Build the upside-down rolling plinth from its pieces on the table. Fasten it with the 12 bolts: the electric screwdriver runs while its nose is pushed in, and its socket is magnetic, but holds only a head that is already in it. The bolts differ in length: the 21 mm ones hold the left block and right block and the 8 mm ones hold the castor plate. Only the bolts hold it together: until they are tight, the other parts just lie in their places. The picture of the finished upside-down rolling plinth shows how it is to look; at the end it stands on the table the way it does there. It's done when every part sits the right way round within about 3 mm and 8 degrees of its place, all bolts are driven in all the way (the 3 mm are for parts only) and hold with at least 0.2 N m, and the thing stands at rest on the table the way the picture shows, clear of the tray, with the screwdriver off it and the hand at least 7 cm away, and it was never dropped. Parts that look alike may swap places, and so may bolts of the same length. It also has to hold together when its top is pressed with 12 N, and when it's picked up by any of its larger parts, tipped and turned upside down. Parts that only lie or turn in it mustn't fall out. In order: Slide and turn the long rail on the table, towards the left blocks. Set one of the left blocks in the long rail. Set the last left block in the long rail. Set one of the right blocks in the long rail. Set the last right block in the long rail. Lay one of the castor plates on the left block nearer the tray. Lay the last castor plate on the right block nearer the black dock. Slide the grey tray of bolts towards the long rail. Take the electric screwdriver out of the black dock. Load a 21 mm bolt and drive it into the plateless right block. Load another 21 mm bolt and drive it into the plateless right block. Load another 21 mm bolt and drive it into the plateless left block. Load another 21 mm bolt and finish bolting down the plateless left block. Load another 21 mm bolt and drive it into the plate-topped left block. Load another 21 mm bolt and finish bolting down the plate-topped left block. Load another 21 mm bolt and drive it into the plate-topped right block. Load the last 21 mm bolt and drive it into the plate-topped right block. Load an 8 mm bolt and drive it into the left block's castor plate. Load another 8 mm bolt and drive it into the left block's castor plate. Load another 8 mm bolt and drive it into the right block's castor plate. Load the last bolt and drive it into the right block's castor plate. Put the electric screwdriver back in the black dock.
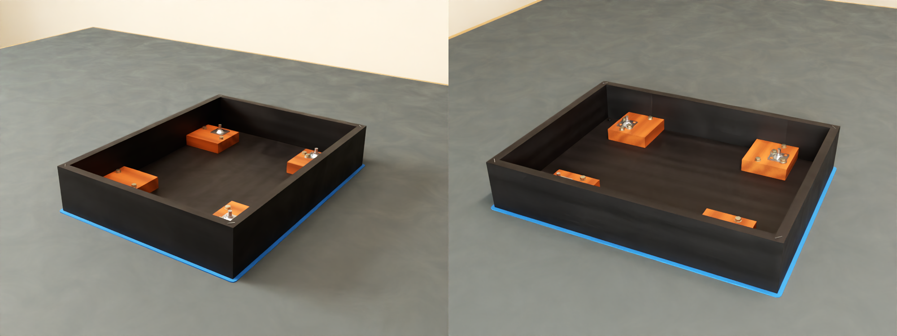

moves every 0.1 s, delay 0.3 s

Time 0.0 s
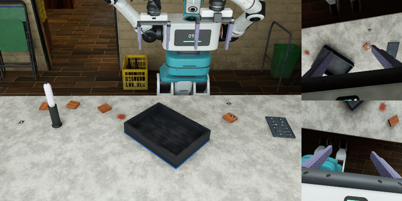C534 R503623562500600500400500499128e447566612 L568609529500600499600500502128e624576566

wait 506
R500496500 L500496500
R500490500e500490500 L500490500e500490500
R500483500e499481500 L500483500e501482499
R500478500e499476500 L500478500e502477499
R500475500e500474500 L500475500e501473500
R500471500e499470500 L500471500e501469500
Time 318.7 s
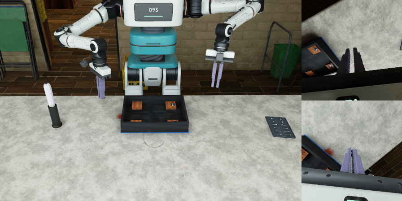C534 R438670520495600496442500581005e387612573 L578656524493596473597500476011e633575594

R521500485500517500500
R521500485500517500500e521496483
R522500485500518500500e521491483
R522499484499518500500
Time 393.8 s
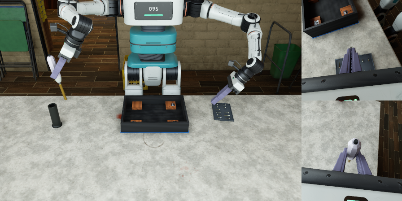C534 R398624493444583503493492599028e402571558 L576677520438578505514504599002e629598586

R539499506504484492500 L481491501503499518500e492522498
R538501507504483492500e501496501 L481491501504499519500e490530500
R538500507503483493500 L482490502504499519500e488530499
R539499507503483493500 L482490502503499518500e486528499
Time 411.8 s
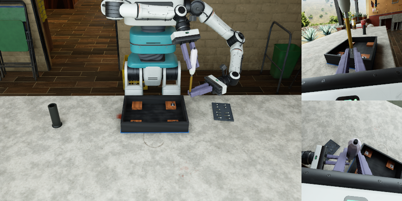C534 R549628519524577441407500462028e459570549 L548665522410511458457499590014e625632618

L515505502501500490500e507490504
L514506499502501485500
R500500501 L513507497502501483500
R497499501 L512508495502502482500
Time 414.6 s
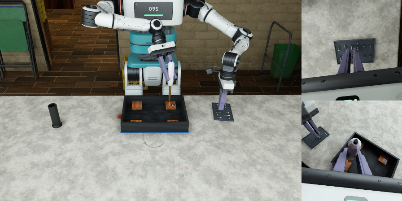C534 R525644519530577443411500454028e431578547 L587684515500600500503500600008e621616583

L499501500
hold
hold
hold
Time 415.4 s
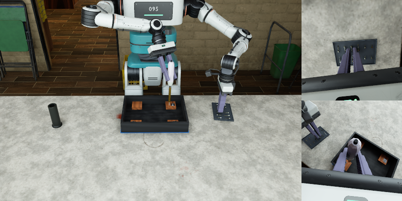C534 R525644519530577443411500454028e431578547 L587686515501600500503500600008e620617583

hold
hold
hold
hold
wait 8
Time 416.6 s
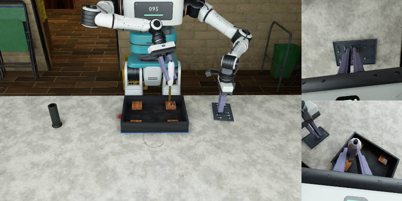C534 R525644519530577443411500454028e431578547 L587686515501600500503500600008e620617583

hold
hold
hold
hold
hold
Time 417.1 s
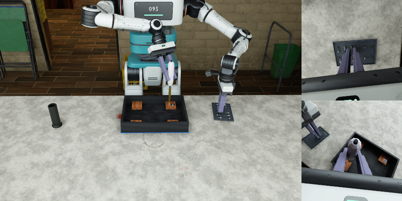C534 R525644519530577443411500454028e431578547 L587686515501600500503500600008e620617583

hold
hold
hold
hold
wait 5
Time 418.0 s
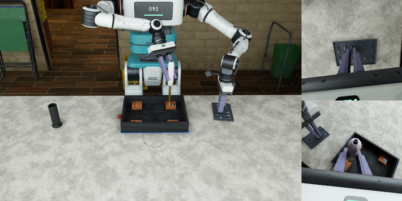C534 R525644519530577443411500454028e431578547 L587686515501600500503500600008e620617583

hold
hold
hold
hold
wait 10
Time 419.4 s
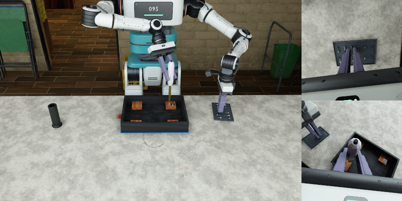C534 R525644519530577443411500454028e431578547 L587686515501600500503500600008e620617583

hold
hold
hold
hold
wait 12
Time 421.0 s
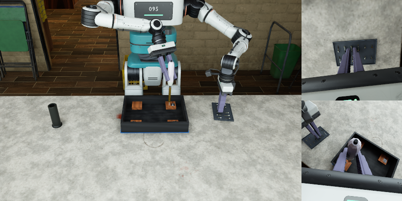C534 R525644519530577443411500454028e431578547 L587686515501600500503500600008e620617583

hold
hold
hold
hold
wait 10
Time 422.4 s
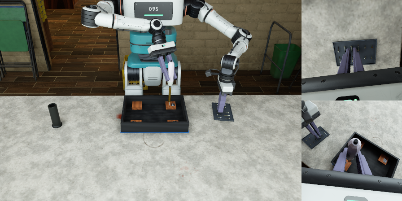C534 R525644519530577443411500454028e431578547 L587686515501600500503500600008e620617583

hold
hold
hold
hold
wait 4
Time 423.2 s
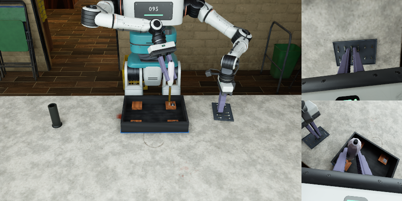C534 R525644519530577443411500454028e431578547 L587686515501600500503500600008e620617583

hold
hold
hold
hold
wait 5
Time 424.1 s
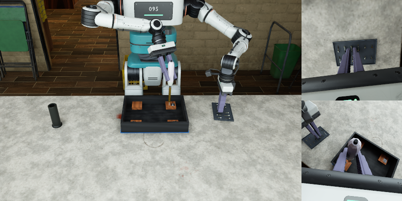C534 R525644519530577443411500454028e431578547 L587686515501600500503500600008e620617583

hold
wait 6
L500501500
R500500500 L500503501
R500501500 L500505501
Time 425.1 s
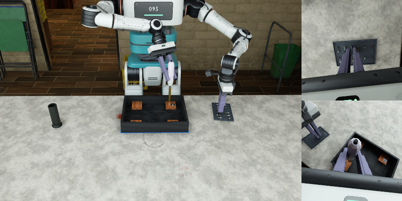C534 R525644519530577443411500454028e431578547 L587686515501600500503500600008e620617583

R500503500 L501505500
R500503501 L500504500
R500502501 L500504500
R500502500 L500503500
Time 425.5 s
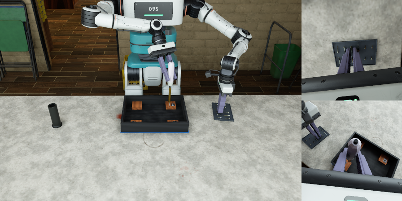C534 R525644518530577443411500454028e431578547 L587688515501600500503500600008e620617583

L500502500
R500501501 L500501500500500500491
R500502501
R500503500
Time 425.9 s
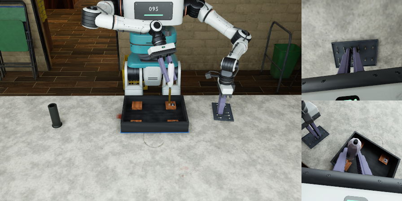C534 R525646518530577443411500454028e431579547 L587689515501600500503500600008e620618583

hold
hold
hold
hold
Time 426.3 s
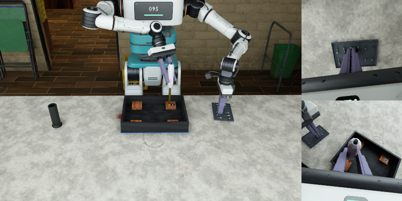C534 R525647519530577443411500454028e431580546 L587689515501600500503500600002e620618583

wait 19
R500501501 L500495500
R500503501 L499487500
R500505500 L496484501500500504500
R500505500 L491487503500499511500
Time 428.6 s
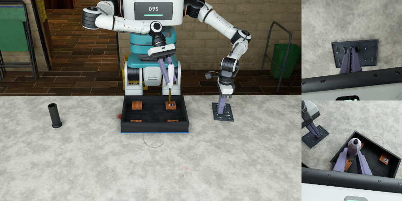C534 R525647518530577443411500454028e431580546 L587689515501600500503500600002e620618583

R500505500 L487491503499498516500
R500505501 L484493503498498518500
R500507501 L483494503498498518500
R500509500 L483494503498498519500
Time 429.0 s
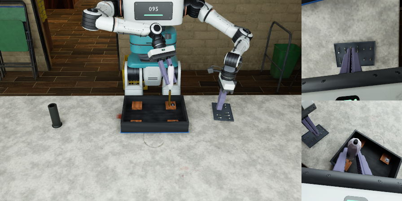C534 R525649519530577443411500454028e431581546 L584683516490599499502501600002e622616585

R499509500 L485494503499498519500
L485494502499498519500
L484493502499498519500e505502511
L484493502499499519500
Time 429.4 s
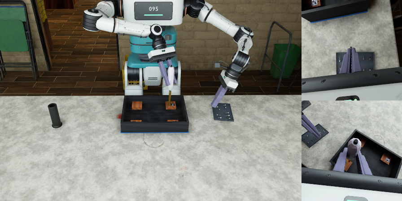C534 R525650519530576443411500454028e432582546 L576680518459591495498504600002e626617593

L485493502499499519500
R499508500 L485492503500498519500
L486492503500498518500
L486492503499499518500
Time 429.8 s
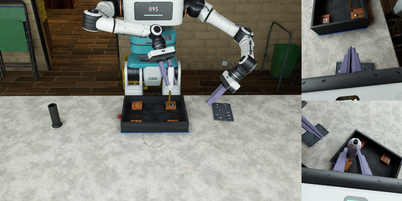C534 R525650519530576443411500454028e432582546 L570677518438578493495505600002e627618596

L486491503499499519500
L486491503500499519500
L486491503500499519500
L486491503500499519500
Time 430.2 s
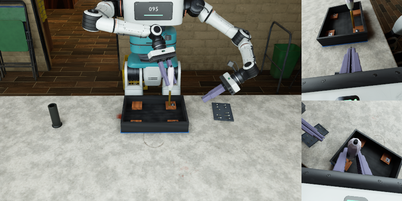C534 R525650519530576443411500454028e432583546 L564673520419557490491504600002e627623600

L488491503500499518500
R499508500 L489491503500500518500
L487493503500500515500
L484495501500500510500
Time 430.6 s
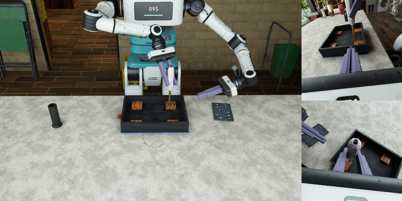C534 R525651519530576443411500454028e432583546 L558669521406531489488501599002e623630602

L485497500500500506500
L487499499
L490500498
L494501498
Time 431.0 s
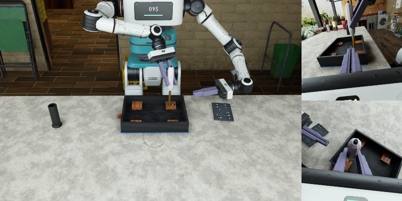C534 R525651519530576443411500454028e432583546 L552665522401512488488499599002e618637602

L497501499
hold
hold
hold
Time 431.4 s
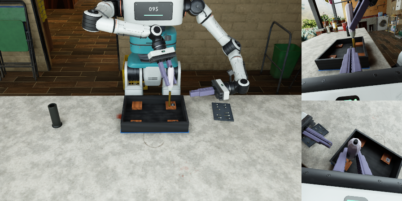C534 R525651519530576443411500454028e432583546 L548665522401511488488499599002e616638602

R499507500
hold
hold
hold
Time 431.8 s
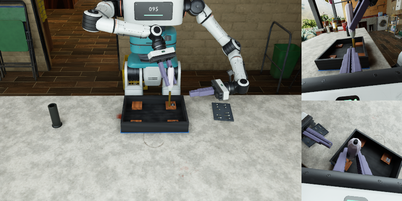C534 R525651519530576443411500454028e432583546 L548665522401511488488499599002e616638602

R499507500
hold
hold
hold
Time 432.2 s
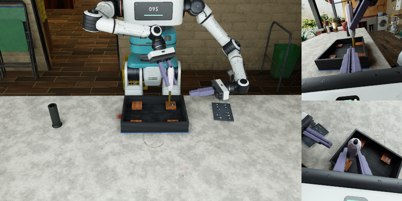C534 R525651519530576443411500454028e432583546 L548665522401511488488499599002e616638602

hold
hold
hold
hold
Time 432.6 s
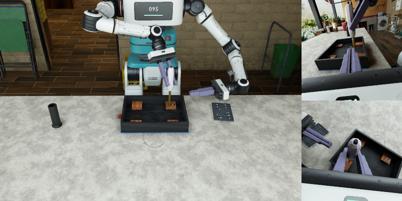C534 R525651519530576443411500454028e432583546 L548665522401511488488499599002e616638602

hold
hold
hold
hold
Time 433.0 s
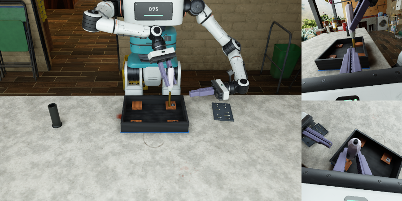C534 R525651519530576443411500454028e432583546 L548665522401511488488499599002e616638602

hold
hold
hold
hold
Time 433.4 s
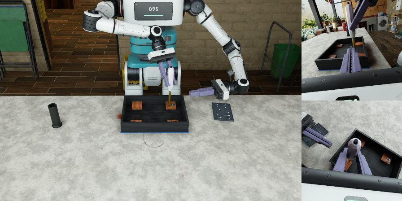C534 R525651519530576443411500454028e432583546 L548665522401511488488499599002e616638602

R499506500
hold
hold
hold
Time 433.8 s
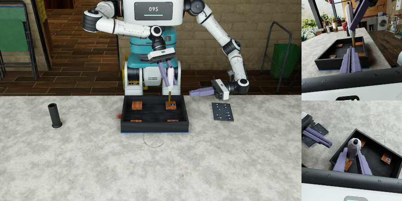C534 R525651519530576443411500454028e432583546 L548665522401511488488499599002e616638602

hold
hold
hold
R499505500
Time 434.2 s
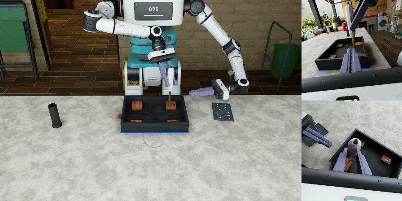C534 R525652519530576443411500454028e432583546 L548665522401511488488499599002e616638602

hold
hold
hold
hold
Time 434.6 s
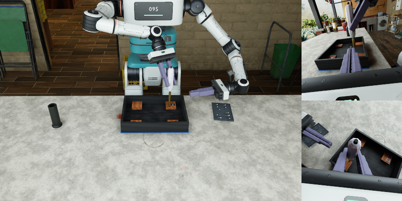C534 R525652519530576443411500454028e432583546 L548665522401511488488499599002e616638602

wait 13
R499504500
R499497500
R500489500
R502477499
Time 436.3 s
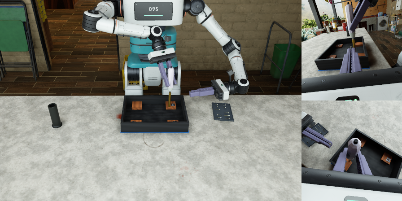C534 R525652519530576443411500454028e432583546 L548665522401511488488499599002e616638602

R506464499500498500500
R517464500500492500500
R528468500500487501500
R534472501500484500500
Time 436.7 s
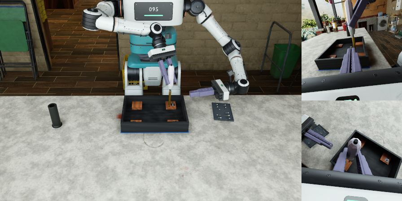C534 R525646518530577443411500454028e432580546 L548666522401511488488499599002e616638602

R535475503500483499500
R532477502499484499500 L499500500
R528480502499486499500
R522486502499489499500
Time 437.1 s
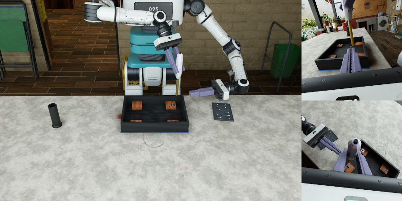C534 R536632519539578450421500439028e435572547 L548665522401511488488499599002e616638602

R516492501499492499500
R509499500499496499500
R503505501
R500506501
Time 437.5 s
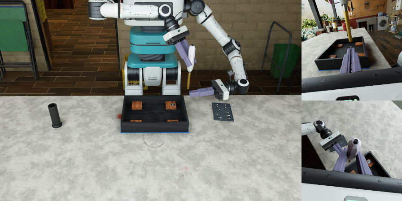C534 R550624520550577460437500422028e440570547 L548665522401511488488499599002e616638602

R499504500
hold
hold
R500500501
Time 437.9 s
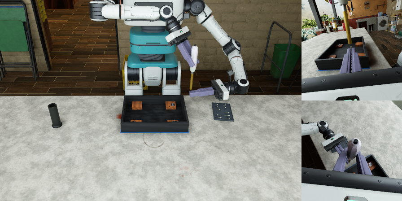C534 R551625520551576460439500421028e441572547 L548665522401511488488499599002e616638602

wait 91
R500500500
R500501500
R499502500
R499503500
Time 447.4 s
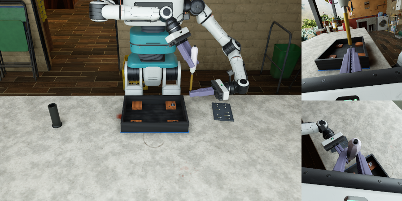C534 R551626520551576460439500421028e441572547 L548665522401511488488499599002e616638602

R500503500
R500502500
R500501500
R500501500
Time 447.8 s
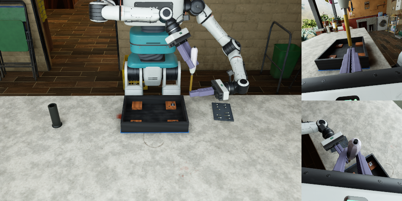C534 R551627520551576460439500421028e440573547 L548665522401511488488499599002e616638602

R500501500500502500500 L500499500500498500500
R499501500500505500500 L500498500500494500500
R499500500500509500500 L500498499500490501500
R499500500500513500500 L500498499499487501500
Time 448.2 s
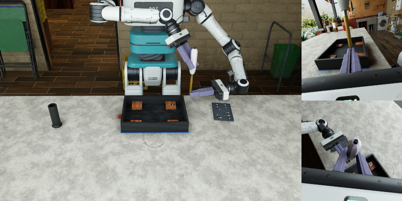C534 R551628520551576460439500421028e441573547 L548666522401511488488499599002e616638602

R499501500500516500500 L500499500499485501500e510497532
R499501500500517500500 L501499500500483501500
R499501500500518500500 L501499499500482501500
R499500499500517500500 L500499499500483501500e495507534
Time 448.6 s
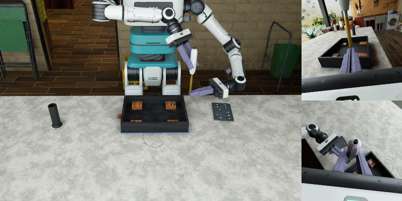C534 R550628520544576453426500432028e447571547 L548666522405511471471499596002e620638615

R499501500500515500500 L500499499500486501500
R499501501500511499500 L501499499499489501500
R499501501500506500500 L501499500499494501500
L500498500
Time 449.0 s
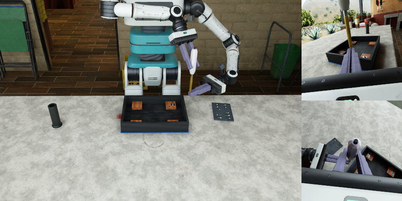C534 R550628519529577443411500454028e456569549 L548666522416511447447499585002e620639629

R500501500501501500500
L500499500500500500500
hold
hold
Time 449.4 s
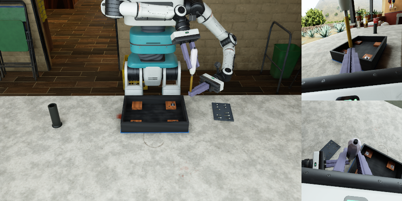C534 R550628519525576440408500462028e458569549 L548666522420511441440499580001e619639632

hold
hold
hold
hold
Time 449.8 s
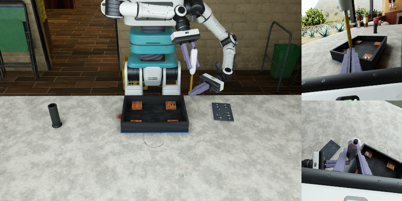C534 R550628519525576440407500462028e459569549 L548666522420511441440499580001e619639632

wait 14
R500500500500499500500
R500500500500496500500 L500499500500503501500
R501500500501493500500 L500499500500508501500
R501500500501489500500 L500500500500512500500
R502500501500485501500 L500500500500514500500
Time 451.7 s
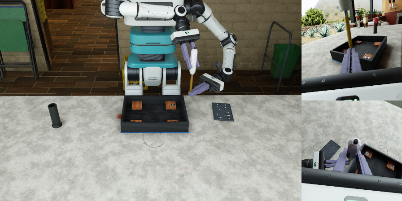C534 R550628519526576440408500461028e458569549 L548666522420511441441499581002e619639632

R502500501500483501500 L500499500500516500500
R501500501501483500500 L499499500500517500500
R500500501501483500500 L499500501500517500500
R501500501500483500500 L499500501500516500500
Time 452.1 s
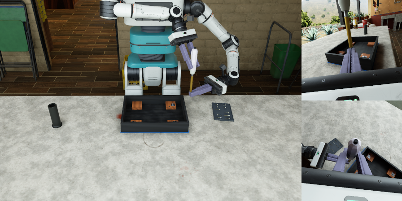C534 R551628520536576446417500444028e452570548 L549666522410510458458499591001e620639623

R501500500501487500500 L500500501500513500500
R501501500501491500500 L500499501500509500500
R500500501500495500500 L500500500500505499500
hold
